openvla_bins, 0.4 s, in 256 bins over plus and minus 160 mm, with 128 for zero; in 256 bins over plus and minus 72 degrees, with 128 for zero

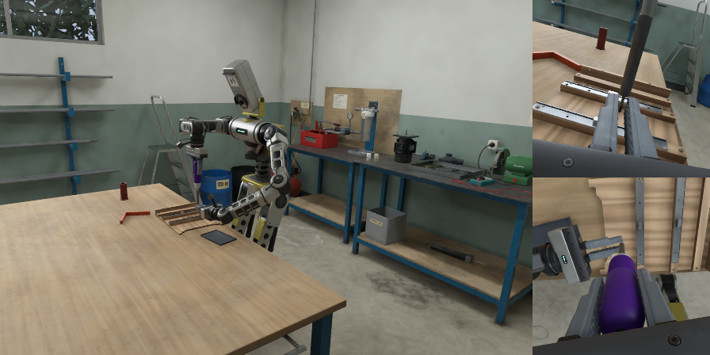R -333 -29 1813, -4 97 24, -71 -20 67, 33. L -331 145 1854, -70 -14 70, 71 -16 68, 9. Base. Camera 708, 3 -97 -25

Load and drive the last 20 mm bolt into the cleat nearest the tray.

128 128 128 128 128 128 55 132 129 124 128 128 128 27 128 128 128
